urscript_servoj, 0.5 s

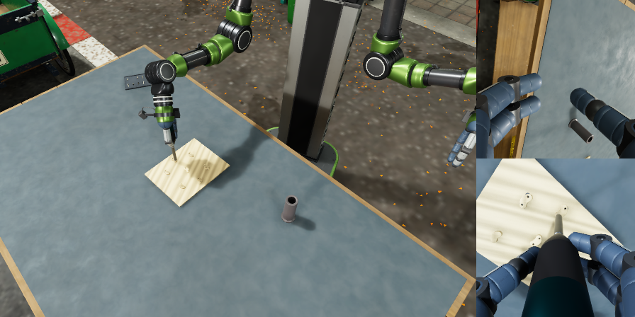R joints 15 14 88 30 -72 133, 600 -301 133, 2 3 -100, -87 -50 -3, 20, tips 0 -19 145, 12 19 146, -12 17 146. L joints 68 1 112 70 -86 114, 401 542 257, 54 -8 -84, 82 -15 55, 26, tips 0 22 146, 12 -21 147, -12 -21 147. Torso joints 698. Base. Camera 1194 251 992, -56 -28 -78, -44 90 0
servoj([0.2628, 0.2400, 1.5289, 0.5271, -1.2611, 2.3286]) # right
rq_move(214) # right
set_thumb([0.000, -0.019, 0.145]) # right
set_index([0.012, 0.019, 0.146]) # right
set_middle([-0.012, 0.017, 0.146]) # right
servoj([1.1932, 0.0231, 1.9493, 1.2236, -1.5003, 1.9956]) # left
rq_move(203) # left
set_thumb([0.000, 0.022, 0.146]) # left
set_index([0.012, -0.021, 0.147]) # left
set_middle([-0.012, -0.021, 0.147]) # left
set_torso([0.698])
set_base([0.000, 0.000, 0.0000])

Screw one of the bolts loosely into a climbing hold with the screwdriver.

servoj([0.2603, 0.2432, 1.5221, 0.5256, -1.2579, 2.3286]) # right
rq_move(245) # right
set_thumb([0.000, 0.001, 0.137]) # right
set_index([0.012, 0.001, 0.138]) # right
set_middle([-0.012, 0.001, 0.139]) # right
set_index([0.012, -0.020, 0.147]) # left
set_base([0.000, 0.000, -0.0002])
